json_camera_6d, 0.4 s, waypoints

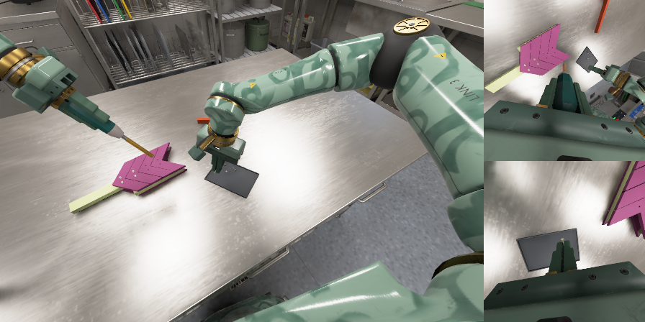R -70 18 527, -20 62 76, -91 -41 9, 2. L -328 -93 422, 52 54 66, 85 -31 -42, 30. Base. Head -18 52. Camera 499, 0 -62 -79
{"right": {"position": [-0.070, 0.018, 0.527], "rotation": [-0.366, 0.676, -0.640, -0.909, -0.406, 0.092], "gripper": 0.002}, "left": {"position": [-0.328, -0.093, 0.422], "rotation": [0.026, -0.786, 0.617, 0.852, -0.305, -0.425], "gripper": 0.030}, "base": [0.000, 0.000, 0.000], "head": [-0.321, 0.906]}

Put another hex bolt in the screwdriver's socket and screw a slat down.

{"right": {"position": [-0.124, 0.005, 0.523], "rotation": [-0.729, 0.174, -0.662, -0.475, -0.825, 0.306], "gripper": 0.000}, "left": {"position": [-0.328, -0.093, 0.421], "rotation": [0.026, -0.786, 0.617, 0.852, -0.306, -0.426], "gripper": 0.000}, "base": [0.000, 0.000, 0.000], "head": [-0.319, 0.906]}
